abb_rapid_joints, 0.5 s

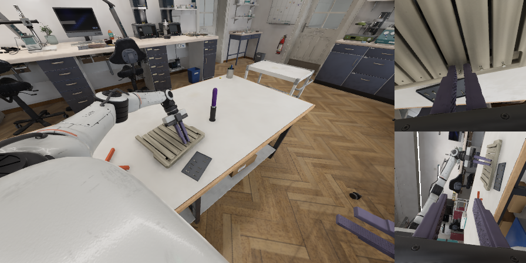R joints 55 65 -80 85 -4 71 -25, 433 -177 980, 0 100 0, 1 0 -100, 46. L joints 72 52 -95 39 128 -84 -118, 499 421 804, -7 -53 -84, 99 -12 0, 13. Torso joints 363. Base. Head 38 42. Camera 135 52 1338, 58 46 -67, 62 -78 0
T_ROB_R: MoveAbsJ [54.7,65.4,-80.5,85.1,-4.2,70.8,-25.5], vmax, fine, tool0;
T_ROB_R: g_MoveTo 46.0;
T_ROB_L: MoveAbsJ [72.3,51.8,-94.5,38.9,128.0,-83.8,-117.7], vmax, fine, tool0;
T_ROB_L: g_MoveTo 13.0;
Set_torso [362.8];
Set_base [0.0,0.0,0.0];
Set_head [38.4,42.2];

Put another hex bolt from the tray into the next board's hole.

T_ROB_R: MoveAbsJ [55.4,66.1,-80.2,86.1,-4.2,70.4,-24.5], vmax, fine, tool0;
T_ROB_L: MoveAbsJ [84.5,61.0,-104.7,66.1,118.3,-73.5,-98.1], vmax, fine, tool0;
T_ROB_L: g_MoveTo 18.1;
Set_torso [355.3];
Set_head [38.5,42.2];
